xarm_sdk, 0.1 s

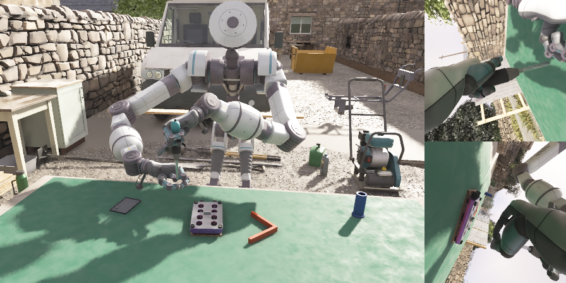R 843 -138 126, 81 57 -13, -56 82 11, 0, tips 25 49 133, 28 65 136, 9 55 82. L 907 -131 304, 90 19 -40, -22 98 -3, 0, tips 84 -118 97, 30 -39 90, 7 -40 73. Base. Camera 1922 126 689, -94 -12 -33, -13 99 0
right.set_servo_cartesian([842.5, -138.0, 125.7, 141.3, 80.2, 176.1])
right.set_gripper_position(0)
right.move_thumb(24.6, 49.0, 133.0)
right.move_index(28.0, 64.9, 135.8)
right.move_middle(8.9, 55.3, 81.9)
left.set_servo_cartesian([906.8, -131.1, 304.1, -175.3, 66.6, -163.1])
left.set_gripper_position(0)
left.move_thumb(84.5, -118.4, 97.5)
left.move_index(30.3, -38.7, 89.5)
left.move_middle(7.2, -40.2, 72.8)
base.move(0.0, 0.0, 0.0)

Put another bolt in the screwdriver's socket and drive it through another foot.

right.set_servo_cartesian([841.6, -137.3, 126.4, 140.9, 79.4, 175.7])
right.move_thumb(24.4, 51.2, 132.1)
right.move_index(28.8, 61.7, 133.1)
right.move_middle(8.9, 55.3, 81.8)
left.set_servo_cartesian([906.9, -132.7, 306.8, -175.3, 66.3, -163.1])
left.move_thumb(82.9, -118.3, 97.8)
left.move_index(31.1, -38.8, 82.5)
left.move_middle(7.2, -45.2, 71.0)
